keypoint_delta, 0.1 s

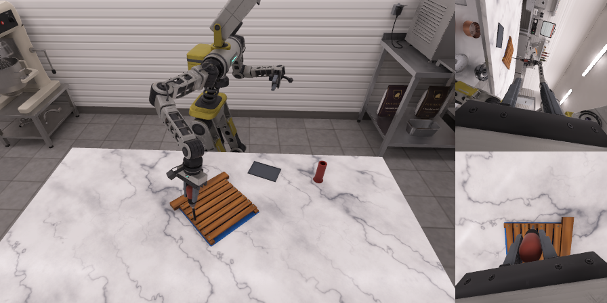R -150 801 672, -13 98 -16, -78 0 62, 32. L 259 749 1459, -32 -1 -95, 0 -100 1, 40. Base. Camera 987, -1 65 76, 100 1 0

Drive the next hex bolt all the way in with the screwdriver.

R501502500475500521525500481 L500500500
